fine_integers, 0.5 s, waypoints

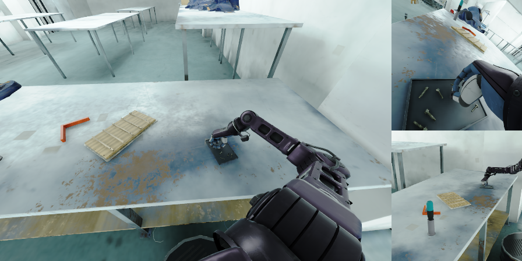R 394 -347 11, -7 24 -97, 76 64 10, 0, tips 15 32 90, 16 43 92, 6 36 58, -8 35 51, -18 33 47. Base. Head -34 44. Camera 118 -49 514, 59 -40 -70, -56 -83 0
39416,-34677,1099,-12360,-26959,-2789,0,1479,3207,9009,1619,4308,9151,579,3645,5772,-841,3459,5144,-1819,3314,4670,0,0,0,-5939,7762

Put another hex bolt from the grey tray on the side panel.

39294,-34600,6430,-12366,-26963,-2803,0,1490,3357,8964,1619,4208,9051,576,3645,5844,-841,3459,5244,-1808,3314,4733,6,17,0,-5943,7761
